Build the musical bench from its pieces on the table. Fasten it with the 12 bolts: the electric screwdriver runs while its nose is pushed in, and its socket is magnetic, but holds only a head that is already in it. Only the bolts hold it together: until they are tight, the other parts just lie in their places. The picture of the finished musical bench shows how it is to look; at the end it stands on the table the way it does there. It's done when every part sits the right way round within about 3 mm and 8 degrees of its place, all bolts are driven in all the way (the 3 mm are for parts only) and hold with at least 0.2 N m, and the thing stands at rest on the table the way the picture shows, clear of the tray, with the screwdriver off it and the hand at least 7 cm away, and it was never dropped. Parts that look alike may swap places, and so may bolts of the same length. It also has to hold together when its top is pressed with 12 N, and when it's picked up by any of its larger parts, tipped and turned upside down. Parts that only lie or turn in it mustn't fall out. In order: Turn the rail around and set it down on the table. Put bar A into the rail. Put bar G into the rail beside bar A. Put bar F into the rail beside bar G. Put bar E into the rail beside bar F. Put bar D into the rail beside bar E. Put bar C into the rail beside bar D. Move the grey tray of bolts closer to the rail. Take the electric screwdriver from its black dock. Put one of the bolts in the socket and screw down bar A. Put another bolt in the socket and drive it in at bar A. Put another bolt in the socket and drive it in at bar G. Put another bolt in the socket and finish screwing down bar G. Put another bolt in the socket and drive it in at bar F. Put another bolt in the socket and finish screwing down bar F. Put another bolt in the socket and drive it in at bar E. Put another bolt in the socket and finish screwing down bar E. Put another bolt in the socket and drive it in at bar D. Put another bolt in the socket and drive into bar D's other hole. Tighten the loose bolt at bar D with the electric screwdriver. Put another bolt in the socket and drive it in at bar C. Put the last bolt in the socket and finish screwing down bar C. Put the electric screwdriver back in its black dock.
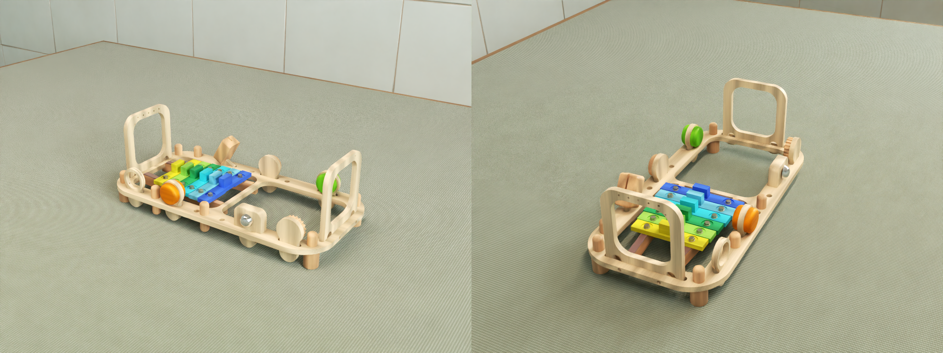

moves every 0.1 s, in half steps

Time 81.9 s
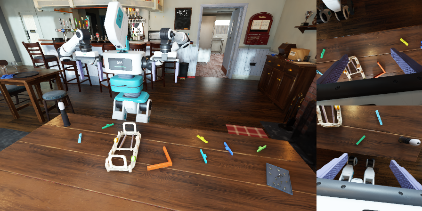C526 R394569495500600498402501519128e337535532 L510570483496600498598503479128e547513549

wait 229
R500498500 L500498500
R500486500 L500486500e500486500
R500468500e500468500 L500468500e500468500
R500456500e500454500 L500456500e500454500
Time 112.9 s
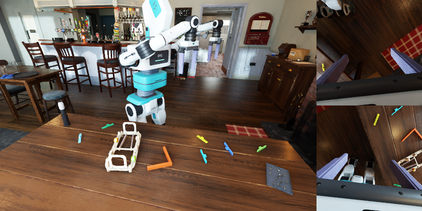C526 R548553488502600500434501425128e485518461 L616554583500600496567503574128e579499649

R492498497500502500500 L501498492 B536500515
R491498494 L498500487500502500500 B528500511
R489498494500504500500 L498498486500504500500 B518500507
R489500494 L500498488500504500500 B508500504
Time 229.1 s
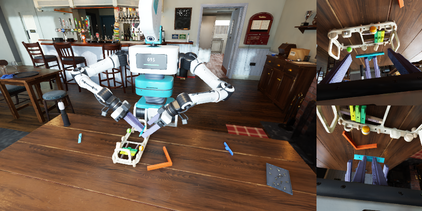C526 R479618424568572487518501598017e380560485 L486618427429569517479502402110e596573455

R464544498497496504500 L551472497
R464548498483478517500 L567492500
R470538497468456535500 L584512505e556480542
R476528498462442546500 L598520507
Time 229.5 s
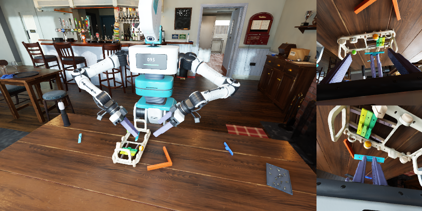C526 R472628423558581489492519598017e380561485 L502617427429569516480502402110e607569462

R480522499463434548500e534462455 L603522506500502500504
R480520499469428547500 L601524505
R478518498475426548500 L599526505
R480518501480424547500 L599524505
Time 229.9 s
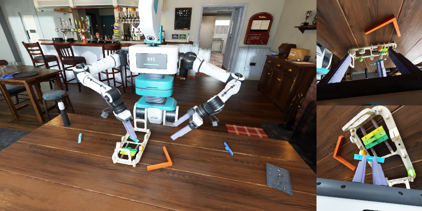C526 R468632423529595493434525571017e389554475 L525622428429569517479502402114e618564473

R480516501486422544500e557472455 L601522505
R480518501493420541500 L601520505e528472537
R482522501499426538500 L599518503
R486532500500454524500 L599518505
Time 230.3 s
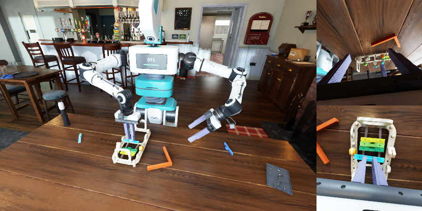C526 R465637423502600498402503522017e402549466 L548627429429569517479502402114e624558482

R490540498 L598520507500500498500
R494526499500498500500 L598520507501498494500
L600522509501496484500
L608526507500492464500
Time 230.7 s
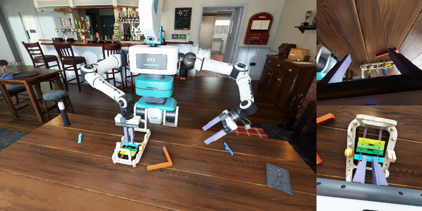C526 R464641423501600498402501519017e404552465 L570632430436575515481504402114e627552487

R500500500 L615528506501486445500
L615528504499480435500
L613532503496478432500
L606540500495480438500
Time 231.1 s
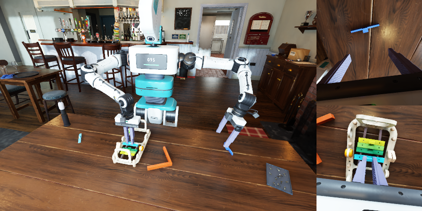C526 R464641423501600498402501519017e404552465 L596639431476597507500507400114e630544493

L592548498493484448500
L563548499496490467500
L536540500499496484500
L518524499
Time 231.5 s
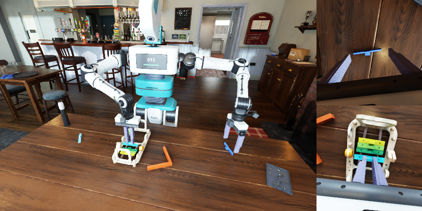C526 R464641423501600498402501519017e404552465 L609649430497600503507503400114e629546492

hold
L500500500
hold
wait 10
R500506498
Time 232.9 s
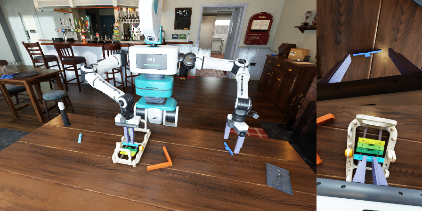C526 R464641423501600498402501519017e404552465 L609649430497600503507503400114e629546492

R500516498498502502500
R500522500
R500522500
R500518498
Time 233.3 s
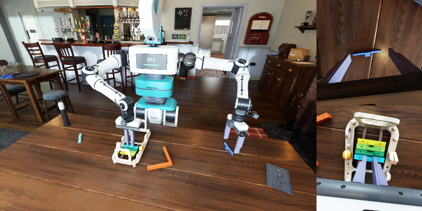C526 R464646423500600497402501520017e405554465 L609649430497600503507503400114e629546492

R500512498
R500506500
R500504500
hold
R500504500
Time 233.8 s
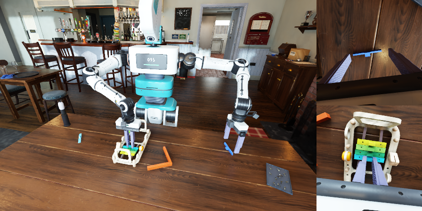C526 R464647423500600497402500520017e406555465 L609649430497600503507503400114e629546492

hold
hold
hold
R500504500500500500500
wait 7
R500504500500500500515
R500504500500500500510
hold
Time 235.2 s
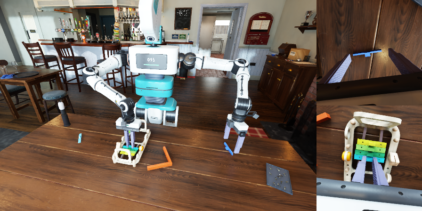C526 R464648423500600497402500520029e406555465 L609649430497600503507503400114e629546492

hold
hold
hold
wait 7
R500498500
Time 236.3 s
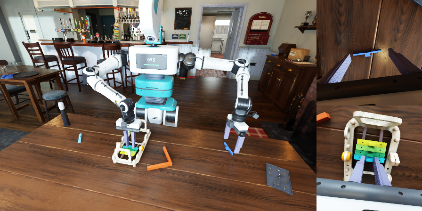C526 R464648423500600497402500520027e406555465 L609649430497600503507503400114e629546492

R500488500
R500478500
R502472500
R502472500
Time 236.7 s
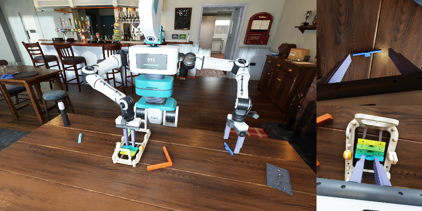C526 R464645423500600497402500520027e405553465 L609649430497600503507503400114e629546492

R500482498
hold
hold
hold
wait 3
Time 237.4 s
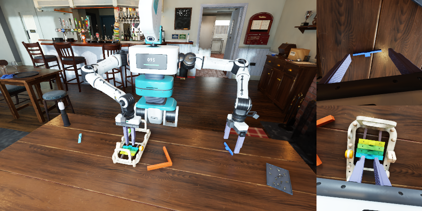C526 R464641423500600497402500520027e405552465 L609649430497600503507503400114e629546492

hold
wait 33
R498488502
R493470505e489476502
R476452508500506500500
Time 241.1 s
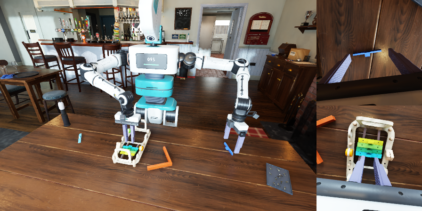C526 R462637423500600497402500520027e404550465 L609649430497600503507503400114e629546492

R453442512500514500504
R433456521500526498500
R416478526502540498500
R407492531502550500500e430488551
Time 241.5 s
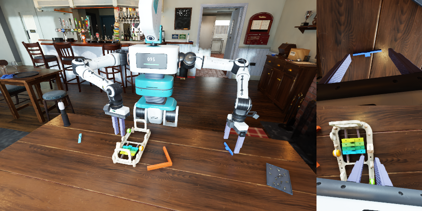C526 R446629428500600497410501544031e390545473 L609649430497600503507503400114e629546492

R407498533502554500500 Le502500502
R405502532500556500500e434494562
R403502532502556500500
R405498530502554498500
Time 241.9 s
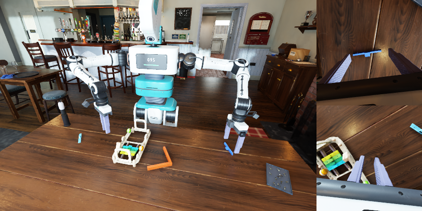C526 R425629435499600498437501577031e375543487 L609649430497600503507503400114e629546492

R405502534502552498500
R405502532500542500500
R406502528500530502500e464494567
R404502528502518502500
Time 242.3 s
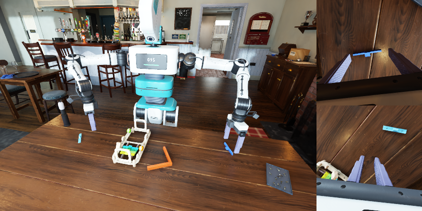C526 R403629442499600498462502592031e365543503 L609649430497600503507503400114e629546492

R403502530
R405506532
R409514531500500500504
R425536525
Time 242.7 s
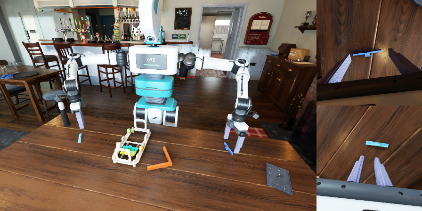C526 R382632449499600498463502593031e360544518 L609649430497600503507503400114e629546492

R442560516
R459566511e500510498
R474556508500500502504
R487534504
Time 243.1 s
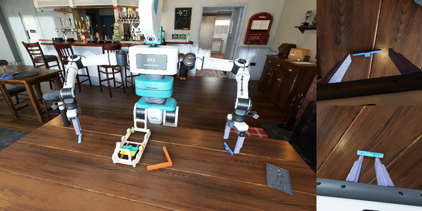C526 R375644451499600498463501593035e360546519 L609649430497600503507503400114e629547492

R495514503
hold
hold
R500500500500500500503
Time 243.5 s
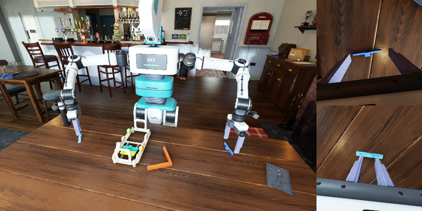C526 R374645452499600498463501593038e360547519 L609649430497600503507503400114e629547492

R500500500
R500500500500500500494
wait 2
R500500500500500500504
hold
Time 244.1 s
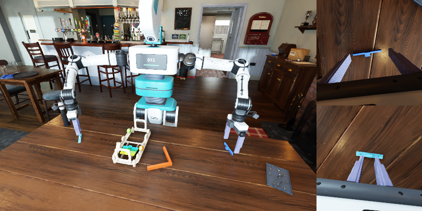C526 R374645452499600498463501593032e360547519 L609649430497600503507503400114e629547492

hold
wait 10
R502512500500498500500
R502526500500496500500
R500532502
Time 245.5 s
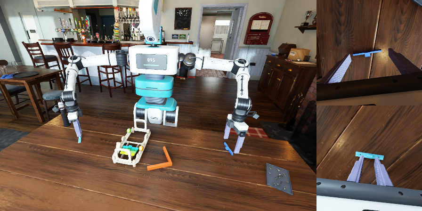C526 R374649452499600498461501592032e360547518 L609649430497600503507503400114e629547492

R500530502
R500524502
R500518500
R500510500
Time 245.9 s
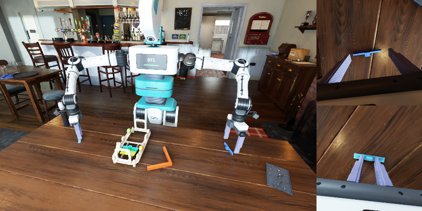C526 R374654452499600498462501592032e361549517 L609649430497600503507503400114e629547492

hold
hold
hold
hold
R500500500500500500468
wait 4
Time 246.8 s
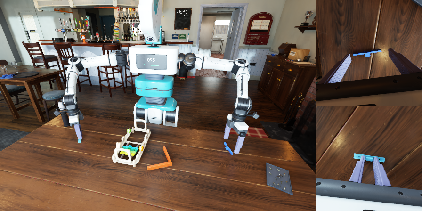C526 R374654452499600498462501592017e361549517 L609649430497600503507503400114e629547492

hold
hold
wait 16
R500488498
R500472498
